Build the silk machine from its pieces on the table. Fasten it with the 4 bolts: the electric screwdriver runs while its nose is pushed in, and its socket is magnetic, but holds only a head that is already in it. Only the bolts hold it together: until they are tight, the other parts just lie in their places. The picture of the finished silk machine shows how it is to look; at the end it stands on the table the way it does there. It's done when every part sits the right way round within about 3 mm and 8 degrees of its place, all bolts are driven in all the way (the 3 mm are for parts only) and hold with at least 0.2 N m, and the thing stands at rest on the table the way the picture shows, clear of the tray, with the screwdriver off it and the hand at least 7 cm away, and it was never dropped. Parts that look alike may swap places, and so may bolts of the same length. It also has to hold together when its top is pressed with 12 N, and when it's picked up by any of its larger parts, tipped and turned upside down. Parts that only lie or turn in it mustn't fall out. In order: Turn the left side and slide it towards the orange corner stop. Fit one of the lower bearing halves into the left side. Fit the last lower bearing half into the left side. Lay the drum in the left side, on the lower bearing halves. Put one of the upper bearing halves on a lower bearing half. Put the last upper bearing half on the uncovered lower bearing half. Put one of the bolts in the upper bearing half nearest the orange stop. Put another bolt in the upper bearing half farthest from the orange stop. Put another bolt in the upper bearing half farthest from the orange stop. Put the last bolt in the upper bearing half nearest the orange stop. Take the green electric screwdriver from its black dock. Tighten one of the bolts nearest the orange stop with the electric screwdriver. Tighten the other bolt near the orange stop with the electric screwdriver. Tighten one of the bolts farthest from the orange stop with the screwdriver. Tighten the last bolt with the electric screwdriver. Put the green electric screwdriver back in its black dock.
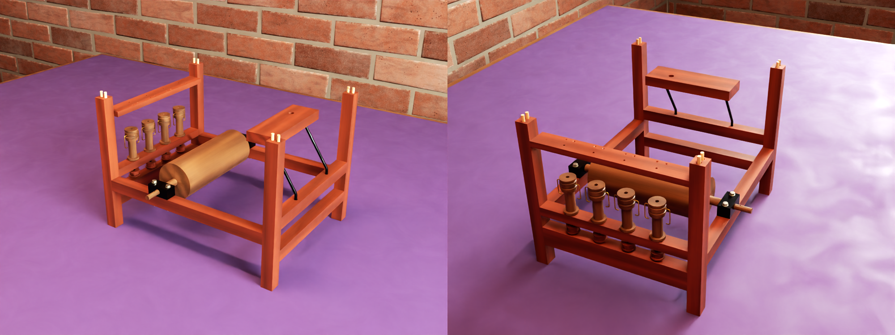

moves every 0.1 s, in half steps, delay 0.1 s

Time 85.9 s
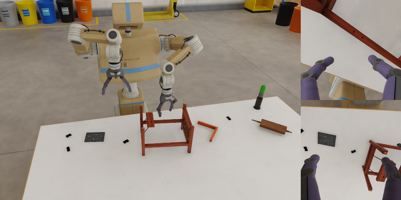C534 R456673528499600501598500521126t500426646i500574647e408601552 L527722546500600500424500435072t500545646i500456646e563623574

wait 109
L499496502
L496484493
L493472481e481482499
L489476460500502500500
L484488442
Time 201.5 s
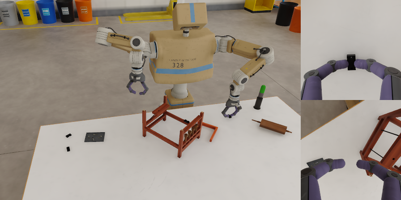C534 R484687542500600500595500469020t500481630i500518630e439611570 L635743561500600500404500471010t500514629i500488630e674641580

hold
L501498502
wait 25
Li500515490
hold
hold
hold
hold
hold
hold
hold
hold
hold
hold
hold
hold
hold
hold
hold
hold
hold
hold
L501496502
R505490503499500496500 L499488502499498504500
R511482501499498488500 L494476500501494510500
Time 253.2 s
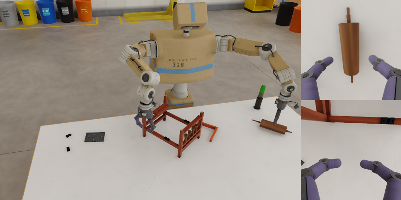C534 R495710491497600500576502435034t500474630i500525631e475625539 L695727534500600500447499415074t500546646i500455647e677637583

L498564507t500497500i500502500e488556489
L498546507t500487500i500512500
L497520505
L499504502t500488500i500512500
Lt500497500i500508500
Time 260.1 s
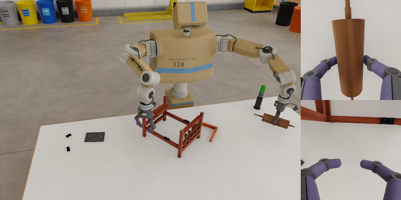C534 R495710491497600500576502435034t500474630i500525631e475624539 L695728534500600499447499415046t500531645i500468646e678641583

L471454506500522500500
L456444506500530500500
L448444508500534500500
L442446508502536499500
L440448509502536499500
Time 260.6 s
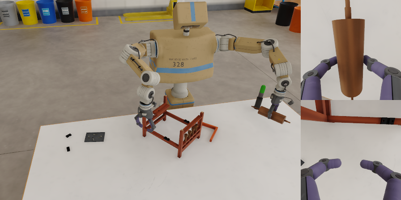C534 R495710491497600500576502435034t500474630i500525631e475624539 L685716535500600499427499432046t500530645i500468646e680632587

L440450509500536500500e484460501
L441448511501536502500
L441446511501538502500
L440446507500538500500e474456495
L441450506502536499500
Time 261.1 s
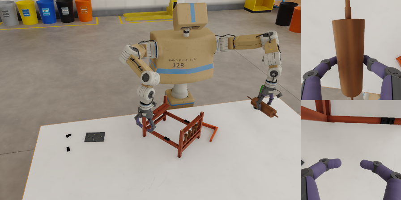C534 R495710491497600500576502435034t500474630i500525631e475625540 L669703536500600499408500461046t500530645i500468646e678621589

L441450506502534501500
L439450505501536502500
L441452504500536500500e463462494
L440452507500536500500e456452498
L438452509501536502500
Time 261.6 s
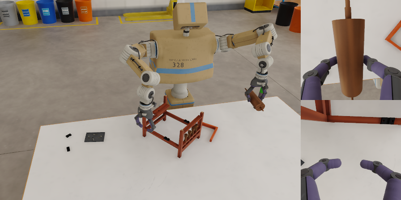C534 R495710491497600500576502435034t500474630i500525631e475625539 L653690537501600499400501494046t500530645i500468646e670610588

L436452510501536502500
L438456507500536500500
L439460505500536500500
L437462505500536500500
L440468507501534502500e453474497
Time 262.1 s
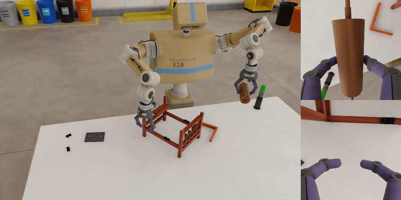C534 R495710491497600500576502435034t500474630i500525631e475625539 L636679538500600500404500528046t500530645i500468646e660601588

L458490508501524502500
L477508507500514500500e482498495
L490510503i500538486
L499502502
hold
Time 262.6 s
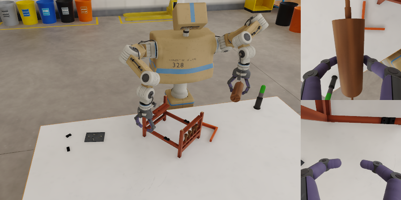C534 R495710491497600500576502435034t500474630i500525631e475625539 L628678538500600500410500543046t500530645i500468646e653597588

hold
hold
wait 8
B500498499
B501489493
B503477485
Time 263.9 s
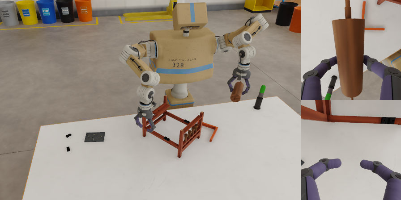C534 R495710491497600500576502435034t500474630i500525631e475625540 L628679538500600500410500543046t500530645i500468646e653597588

B504465479
B504454472
B505445466
B505441463
B505437461
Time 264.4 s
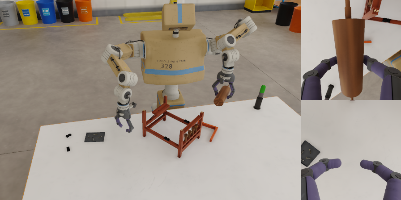C534 R462710491497600500570502428034t500474630i500525631e447625542 L599679526500600500414500551046t500530645i500468646e629597574

B505437461
B505442464
B505449468
B504456473
B503467480
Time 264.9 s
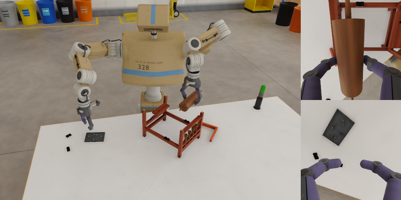C534 R413710497498600500559502419034t500474630i500525631e405625550 L553678514500600500422500562046t500530645i500468646e590597556

B502481488
hold
hold
hold
hold
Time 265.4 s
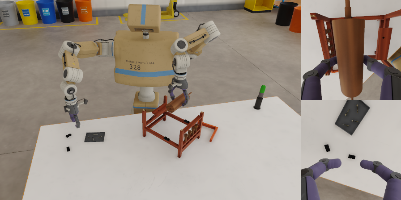C534 R400710501497600500556502417034t500474630i500525631e393624553 L541679511500600500425500566046t500530645i500468646e579597552

hold
hold
hold
hold
hold
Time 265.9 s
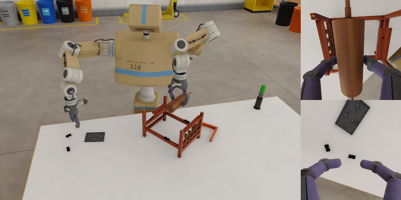C534 R399710501497600501556502417034t500474630i500525631e393625553 L540678511500600500424500566046t500530645i500468646e578597552

hold
hold
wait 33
L501506504
L503524503
L504546501
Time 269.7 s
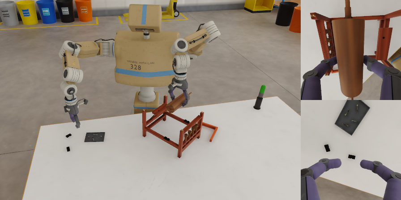C534 R400710501497600501556502417034t500474630i500525631e393625553 L540679511500600500424500566046t500530645i500468646e578598552

L504568501
L505586503
L505592505
L505590503499498502500
L507588502
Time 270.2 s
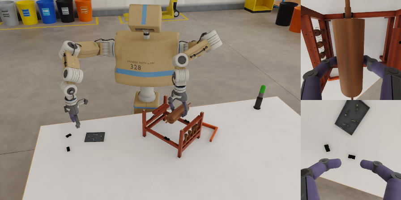C534 R400710501497600501556502417034t500474630i500525631e393625553 L541700511500600500424500565046t500530645i500468646e580608545

L507578502
L504558501
L501534502
L501512504
L501500504
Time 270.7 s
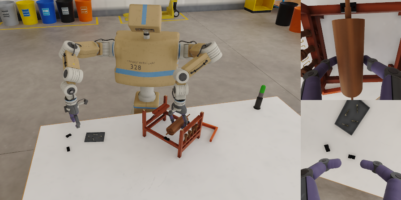C534 R400710501497600501556502417034t500474630i500525631e393625553 L542718511499600500424500565046t500530645i500468646e581620539

hold
hold
hold
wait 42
L501502502
L501518502
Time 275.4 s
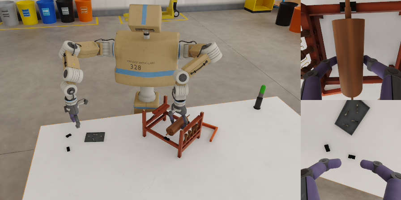C534 R400710501497600501556502417034t500474630i500525631e393625553 L542719511499600500424500565046t500530645i500468646e581620539

L501528502
L501522502e499530490
L501510504
hold
hold
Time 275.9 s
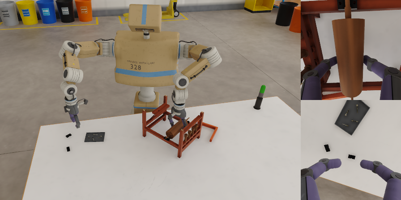C534 R400710501497600501556502417034t500474630i500525631e393625553 L542725511499600500424500565046t500530645i500468646e581625537

hold
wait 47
L501498502
L502498499
L502498499501500502500
hold
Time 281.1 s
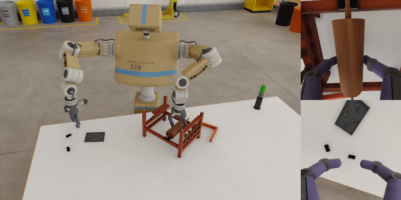C534 R400710501497600501556502417034t500474630i500525631e393625553 L542725511499600500424500565046t500530645i500468646e581625537

L501496504500500500500
hold
hold
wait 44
L501500502t500483496i500526493
L501502502t500496499i500506499
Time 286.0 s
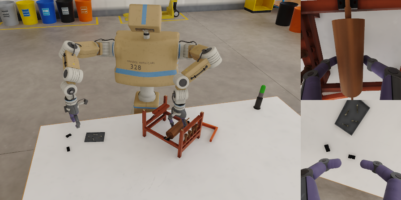C534 R400710501497600501556502417034t500474630i500525631e393625553 L542725511499600500424499565046t500530645i500468646e581625537

L501502502t500502500i500499500
L501502502t500503500i500497500
Lt500501500i500499500
Lt500509500i500492500
Li500493500
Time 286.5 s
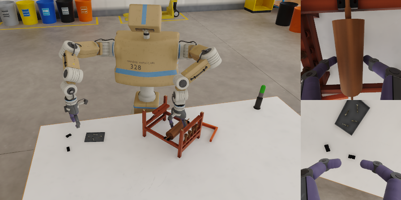C534 R400710501497600500556502417034t500474630i500525631e393625553 L542726511499600500424499565052t500534646i500465647e581626537

Li500494500
hold
hold
L501494502t500504500i500497500
L501484504
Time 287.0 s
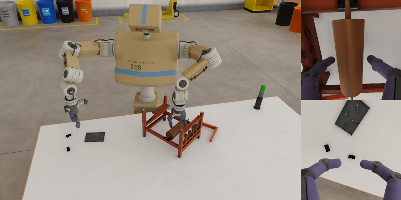C534 R400710501497600501556502417034t500474630i500525631e393625553 L542726511499600500424499565067t500542646i500458647e581626537

L501472504i500497500
L503462503
L502456501
L501460502
L501472502
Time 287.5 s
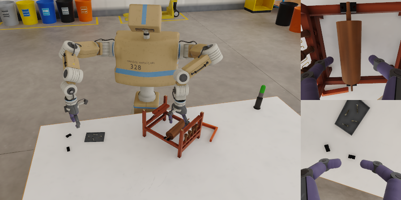C534 R400710501497600501556502417034t500474630i500525631e393625553 L542717511499600500424499565074t500545646i500455647e582622539

L501486504
hold
hold
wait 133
R501494504500498500500t500501499i500498499 L502490501500498500500
R499486504500492500500t500503498i500494498 L503470503500496500500
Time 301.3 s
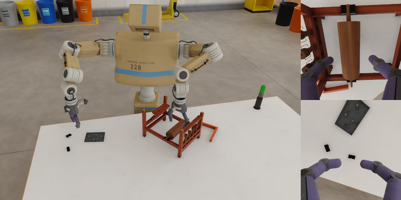C534 R400710501497600501556502417034t500474630i500525631e393625553 L542715511499600500424499565074t500545646i500455647e582620539

R493484504500486500500t500505498i500492497 L505448505500490500500
R483494507500478500500t500507498i500490496 L510428507500484500500
R476506509500470500500t500505499i500494498 L515414510500480500500
R474514510502466499500t500499502i500504503 L525410516502480499500
R476518509502466499500t500498502i500506503 L539414522502478499500
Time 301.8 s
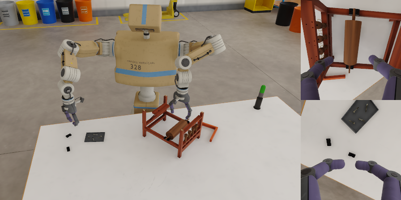C534 R395709501498600500571502430017t500481628i500515627e392624554 L545698512499600499416499554074t500545646i500455647e586611544

R477522507499466498500i500505503 L554420528502478499500
R477522508499466498500i500501501e487524499 L566436535502478499500e545464548
R477522508500466500500 L573462538501478498500
R477526508500466500500e491528498 L564488534501482498500e543492536
R481526505500464500500 L539516522502488499500
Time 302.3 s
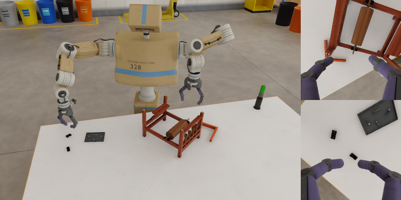C534 R388716503499600501590502457025t500479630i500520631e388628555 L561682520499600499407499536074t500546646i500455647e599602557

R481526505500466500500e496528495 L515526510502494499500
R480526504500466500500 L505516505
R481528505499466498500
R483528507499464498500e497528497
R485528506498466501500
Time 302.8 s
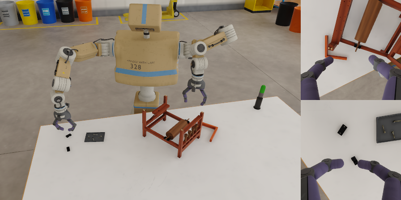C534 R383725503500600501599500489025t500479630i500520631e386634555 L564686522499600500405499532074t500546646i500455647e603603559

R488528503498468501500e503530495
R492526502500472500500
R497526503500482500500 L501498502500498500500
R501522504500490500500e503526495
hold
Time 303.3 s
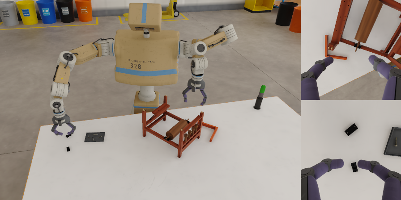C534 R381733503500600501599500513025t500479630i500520631e386640554 L564686522499600500405499531074t500546646i500455647e603603558

hold
hold
R501498504
hold
hold
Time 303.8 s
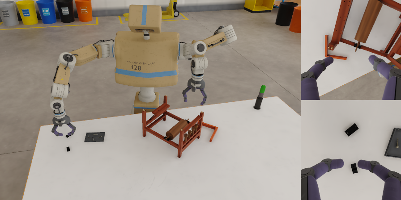C534 R381734503500600501599500514025t500479630i500520631e385642554 L564686522499600500405499532074t500546646i500455647e603604559

hold
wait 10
B499497503
B494489515
B488477532
B483466546
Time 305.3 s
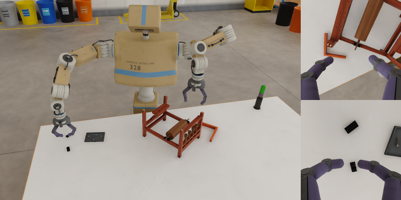C534 R382734501499600501599500517025t500479630i500520631e384642553 L564686526499600501404499528074t500546646i500455647e602604562

B480459556
B478456559
B480460553
B484467545
B489479530
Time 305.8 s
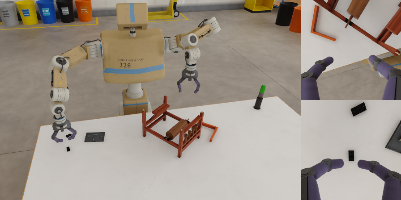C534 R385734492500600501593500536025t500479630i500520631e378642543 L559686552499600500400499509074t500546646i500455647e590604594

hold
hold
hold
hold
hold
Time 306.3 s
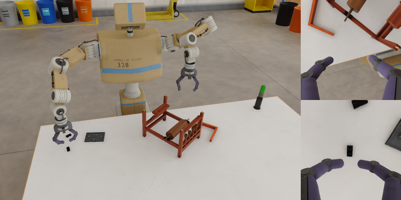C534 R387734490499600501592500540025t500479630i500520631e378642540 L558686556499600500400499505074t500546646i500455647e586604602

hold
hold
hold
hold
hold
hold
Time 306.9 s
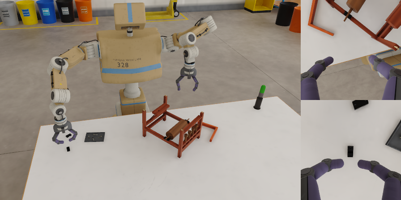C534 R386734490500600501592500540025t500479630i500520631e377642540 L558686557499600500400499505074t500546646i500455647e586604602

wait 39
R501500504
R501512504
R499526504
R499534504
R499534502
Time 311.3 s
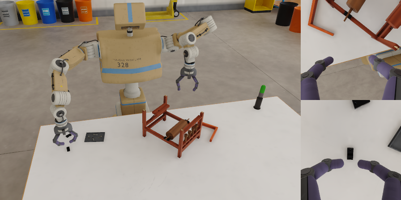C534 R386738490500600501592500540025t500479630i500520631e378644540 L558686557499600500400499505074t500546646i500455647e586604602

R499518502
R499504504
hold
R501496504
hold
hold
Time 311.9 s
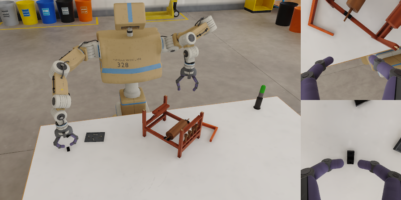C534 R386742490500600501592500540025t500479630i500520631e379648540 L558686557499600500400499505074t500546646i500455647e586604602

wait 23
R501498504
R501508504
R501518504498500501500
R501520502
R501516502
R501510504
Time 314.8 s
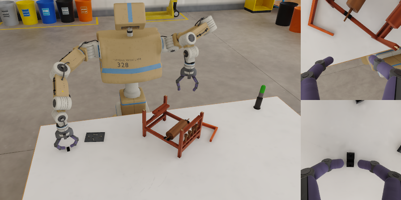C534 R386746490499600500592501540025t500479630i500520631e379650539 L558686557499600500400499505074t500546646i500455647e586604602

R501506504
R501502504
hold
hold
Rt500505500i500495500
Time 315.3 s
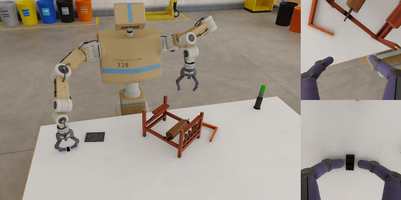C534 R386748490499600500592501540025t500479630i500520631e380652539 L558686557499600500400499505074t500546646i500455647e586604602

hold
Rt500505500i500495500
Rt500503500i500495500
Rt500502500i500495500
Rt500503500i500495500
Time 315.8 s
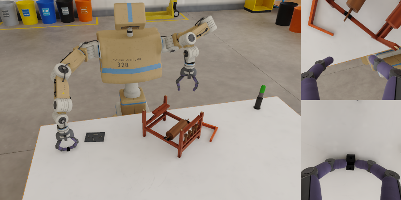C534 R386748490499600500592501540013t500485630i500514631e380652539 L558686557499600500400499505074t500546646i500455647e586604602

Rt500499500i500499500
Rt500502498i500494496
Rt500506495i500488492
Rt500509494i500485490
Ri500486492
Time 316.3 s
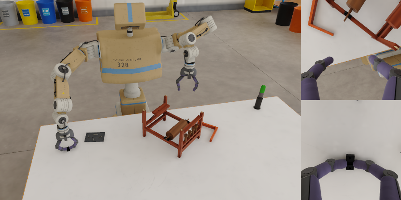C534 R386748490499600500592501540010t500485629i500512630e380652539 L558686557499600500400499505074t500546646i500455647e586604602

Rt500510495i500485491
hold
hold
R501494502
R501492502
R501490504i500484491
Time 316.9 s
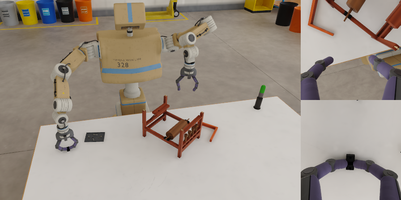C534 R386747490499600500592501540010t500485630i500512630e380652539 L558686557499600500400499505074t500546646i500455647e586604602

R501484504
R499476504
R499470504
R501470502
R501480502
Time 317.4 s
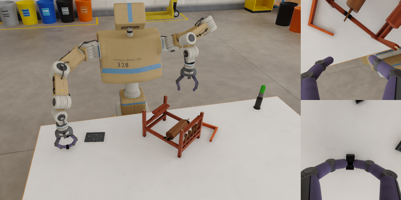C534 R386742490499600500592501540009t500485630i500512631e379649540 L558686557499600500400499505074t500546646i500455647e586604602

hold
hold
hold
hold
hold
R501496504
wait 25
Ri500484490
hold
hold
hold
hold
hold
hold
hold
hold
hold
hold
hold
hold
Lt500501501i500499500
Lt500506502i500494501
Lt500515503i500484502
Lt500525500i500478501
